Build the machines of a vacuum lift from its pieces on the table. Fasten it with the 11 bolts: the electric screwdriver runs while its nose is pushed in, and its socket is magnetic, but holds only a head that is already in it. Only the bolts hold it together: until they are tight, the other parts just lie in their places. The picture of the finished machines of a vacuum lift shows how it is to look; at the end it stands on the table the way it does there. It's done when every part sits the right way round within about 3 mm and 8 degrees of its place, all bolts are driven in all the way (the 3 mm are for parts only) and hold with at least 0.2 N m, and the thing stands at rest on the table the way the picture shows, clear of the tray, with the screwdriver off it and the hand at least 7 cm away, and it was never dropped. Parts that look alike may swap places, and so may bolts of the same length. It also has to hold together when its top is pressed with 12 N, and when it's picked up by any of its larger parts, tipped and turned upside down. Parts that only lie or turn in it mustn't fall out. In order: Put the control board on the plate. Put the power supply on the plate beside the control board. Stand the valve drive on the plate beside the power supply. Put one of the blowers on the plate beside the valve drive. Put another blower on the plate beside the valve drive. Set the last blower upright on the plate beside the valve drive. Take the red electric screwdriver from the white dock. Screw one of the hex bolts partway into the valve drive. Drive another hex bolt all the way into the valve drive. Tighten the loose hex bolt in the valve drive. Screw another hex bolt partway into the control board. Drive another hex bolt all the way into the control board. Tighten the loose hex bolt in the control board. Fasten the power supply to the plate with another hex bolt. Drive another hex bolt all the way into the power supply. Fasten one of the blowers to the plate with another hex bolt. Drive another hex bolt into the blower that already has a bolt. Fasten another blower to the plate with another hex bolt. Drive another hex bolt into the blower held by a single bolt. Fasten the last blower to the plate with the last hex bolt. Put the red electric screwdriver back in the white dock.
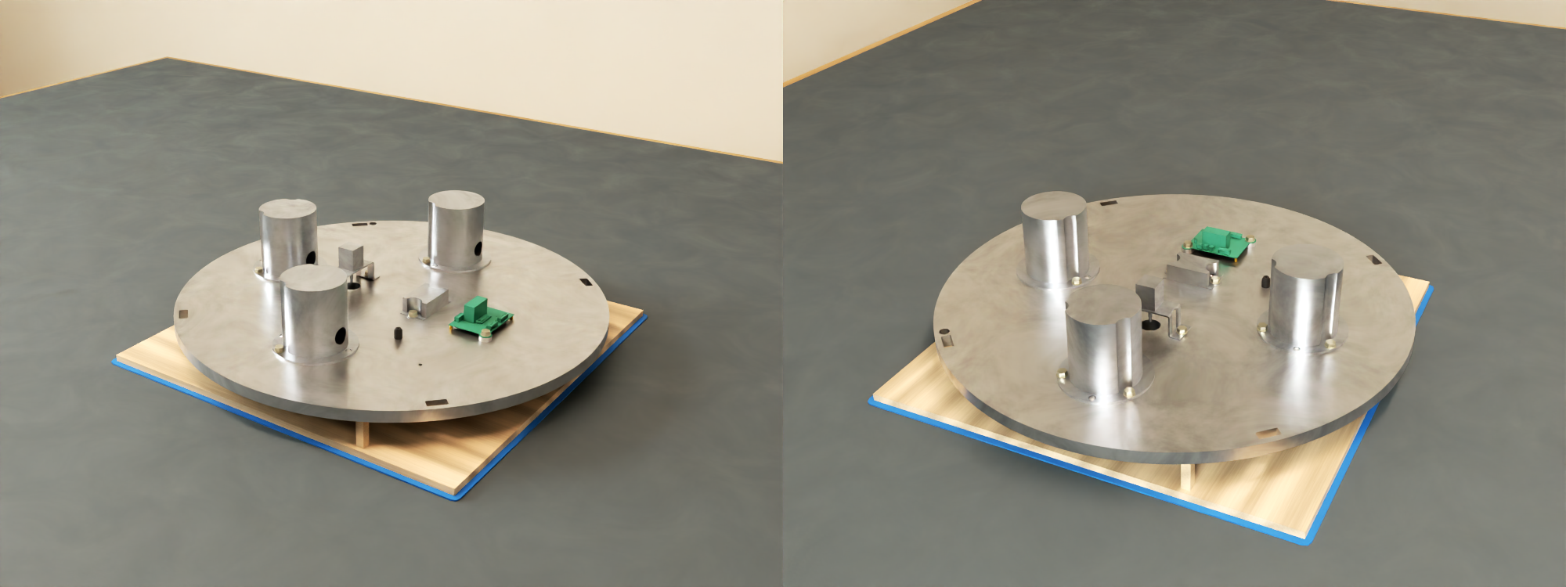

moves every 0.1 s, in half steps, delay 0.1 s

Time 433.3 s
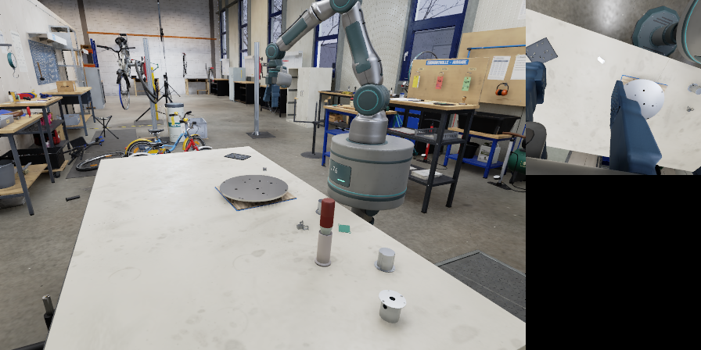C519 R518539637500600501539501408090e586428589

R503498499
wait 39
E503496
E518480
E538459
E549447
E542455
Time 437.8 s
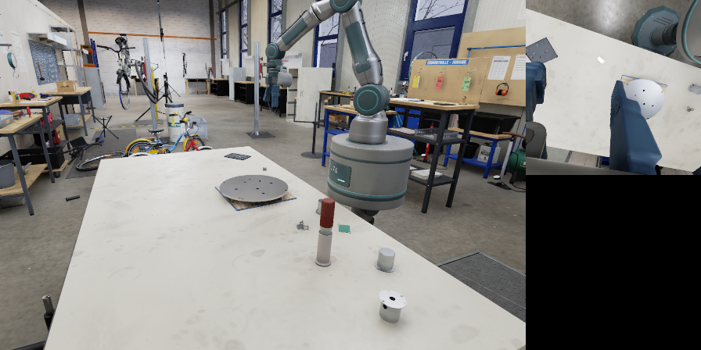C519 R518539637500600501539501408090e586428589

hold
hold
hold
hold
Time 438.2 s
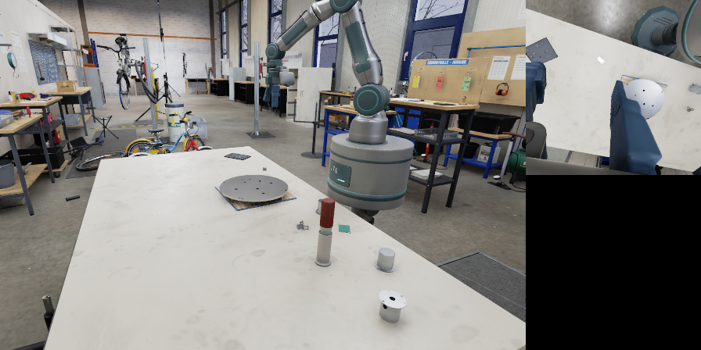C519 R518539637500600501539501408090e586428589

hold
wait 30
E500514
E500542
E500574
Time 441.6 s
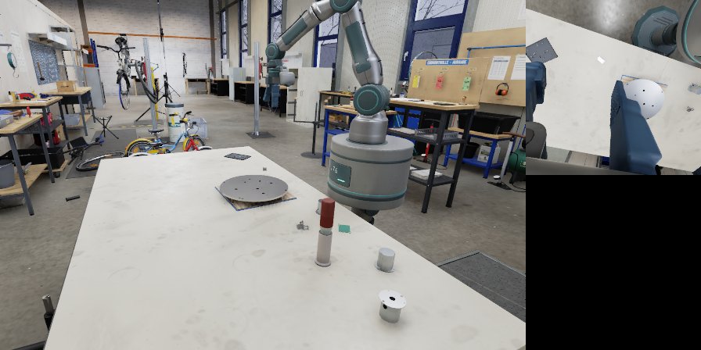C519 R518539637500600501539501408090e586428589

E500596
E500598
E500579
hold
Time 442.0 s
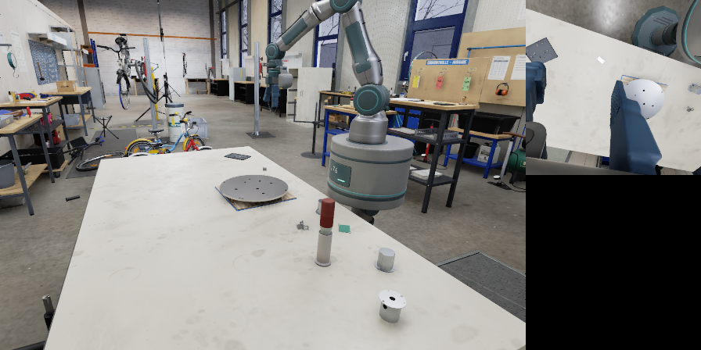C519 R518539637500600501539501408090e586428589

hold
hold
hold
hold
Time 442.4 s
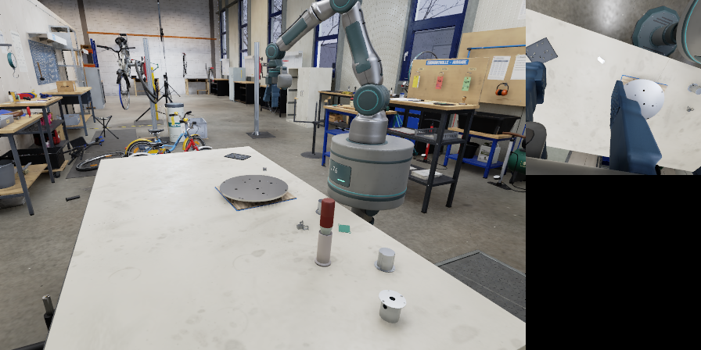C519 R518539637500600501539501408090e586428589

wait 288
R503500499
R503510499e499514502
R503524499e500528500
R503536497e500542500
R503544499e500548500
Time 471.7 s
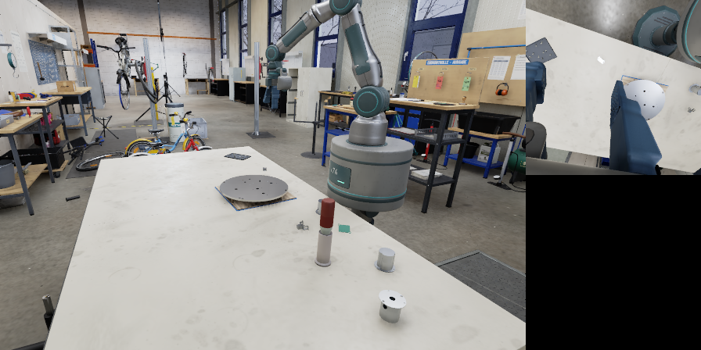C519 R518542637500600501539501408090e585431589

R503552499e500558500
R504560500e500566500
R504564500e503574499
R503568499e506584496
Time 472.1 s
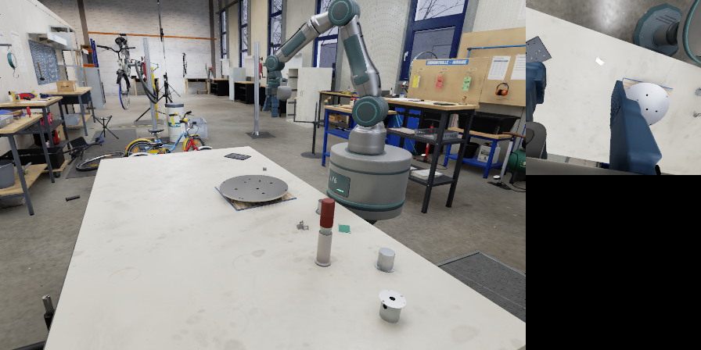C519 R518554637500600501539501408090e585441590

R501568498e509594493
R503566499e513600490
R503560499e518604488
R503554499e521604485
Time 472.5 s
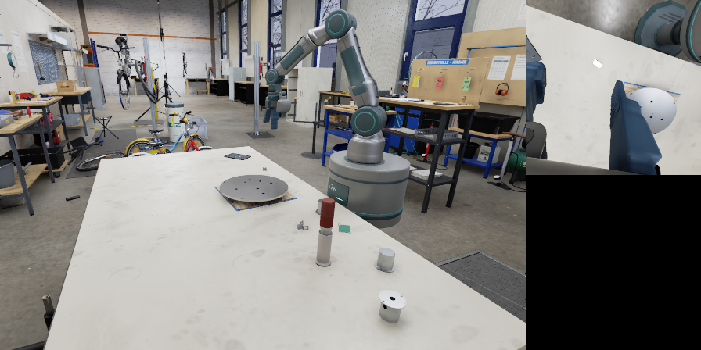C519 R518569637500600501539501408090e583452591

R503546499e524600484
R503534499e525594482
R503522499e525580482
R503510499e522564483
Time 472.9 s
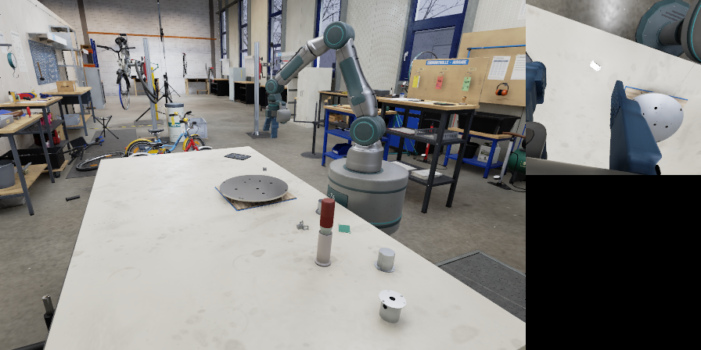C519 R518580637500600501539501408090e583462591

Re518548488
Re509530493
hold
hold
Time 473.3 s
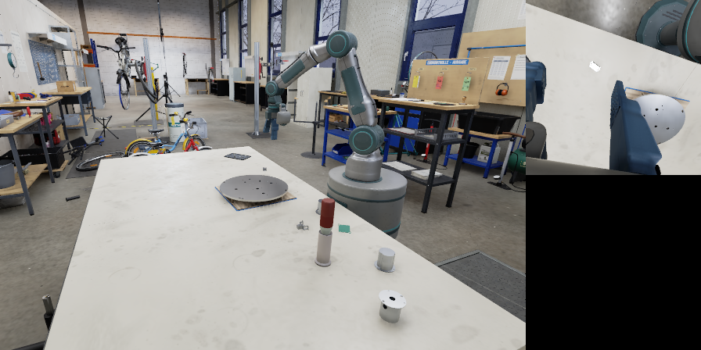C519 R518581637500600501539501408090e586470589

hold
hold
hold
hold
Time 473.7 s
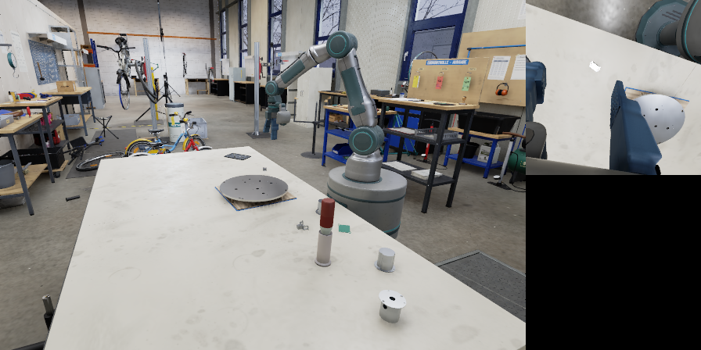C519 R518581637500600501539500408090e586470589

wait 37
B498503500
B493510500
B486521500
B479532500
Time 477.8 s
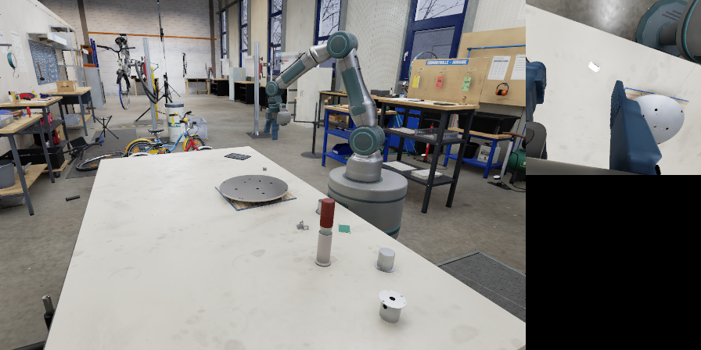C519 R519582636500600500539500408090e587470588

B474541500
B469547500
B466552500
B465553500
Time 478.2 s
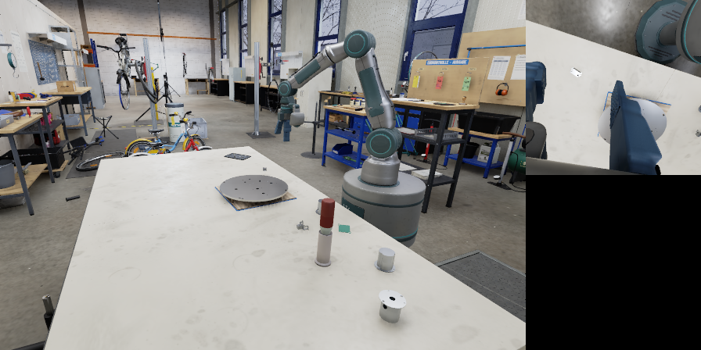C519 R536581625500600501539500408090e604470577

B466552500
B469548500
B473542499
B479533499
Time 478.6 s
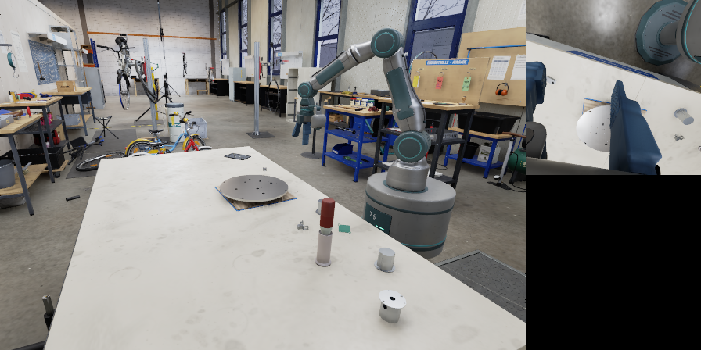C519 R558581610500600501539501408090e625470562

B485522500
B493511500
hold
hold
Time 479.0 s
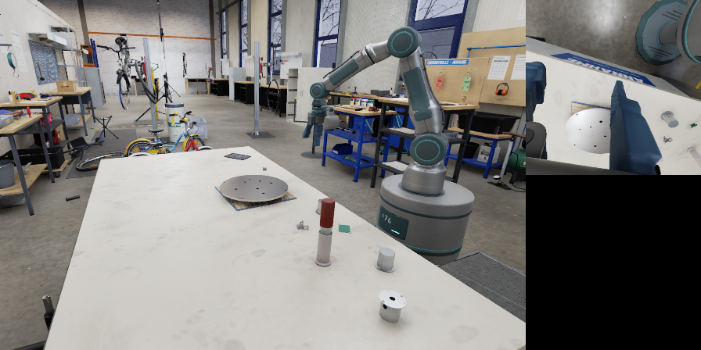C519 R568581603500600501538501408090e635470555

hold
hold
hold
hold
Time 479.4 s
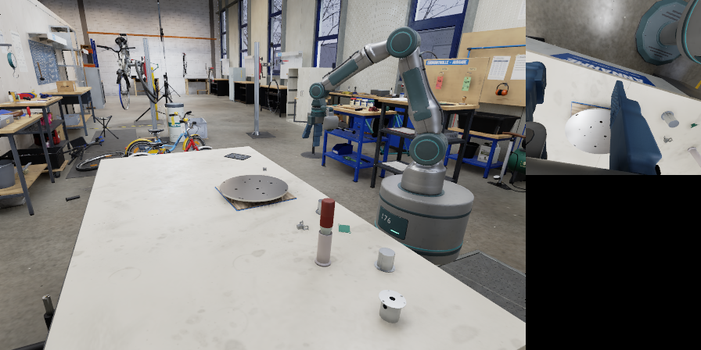C519 R568581603500600501538500408090e635470555

hold
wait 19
R503498499500500500462
R503500488499498502500
R504502474497494503500
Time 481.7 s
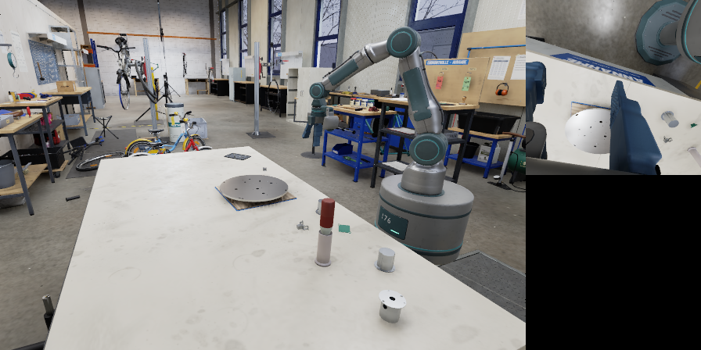C519 R568582603500600501539500408088e635470555

R509508447494488504500
R511514426491480505500
R512518408490476506500
R515520402490476506500
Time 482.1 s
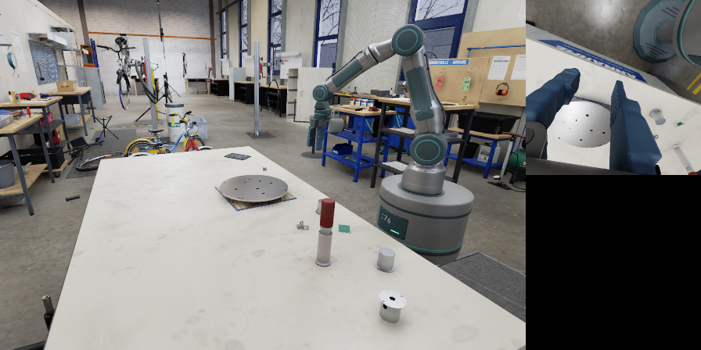C519 R569584591497600496549498413052e638468552

R517522401487476506500
R516522401487476506500
R514520402487476508500
R511516402487476507500
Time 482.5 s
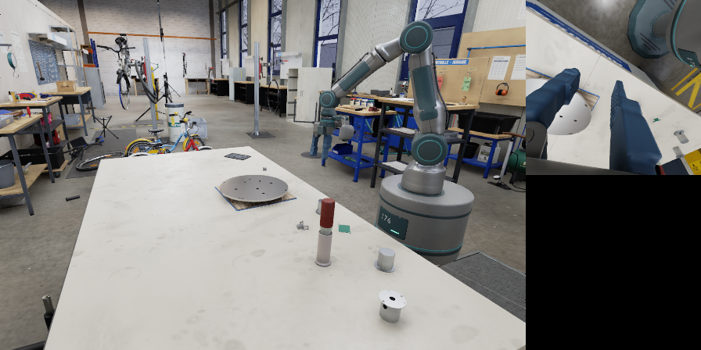C519 R572590570495599487564494423052e641467546

R512516400486476507500
R515518396488474508500
R514522394487474507500
R509522393487476506500
